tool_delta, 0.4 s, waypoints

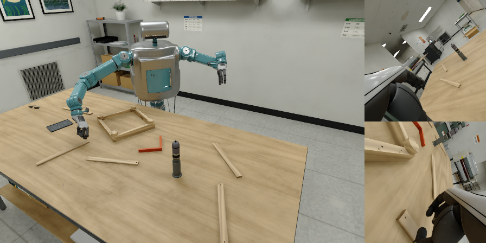R -612 720 1097, -23 94 -25, 74 0 -68, 15, tips 17 26 105, 17 68 105, 6 43 70. L 252 499 1411, 1 91 -42, -1 42 91, 96, tips 15 12 123, 21 -106 124, 4 -106 125. Base. Camera 761, -1 49 87, 100 2 0

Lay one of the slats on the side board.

R517500548500500500509t500494501i499506502m500500504 Lt500500500 B500500500
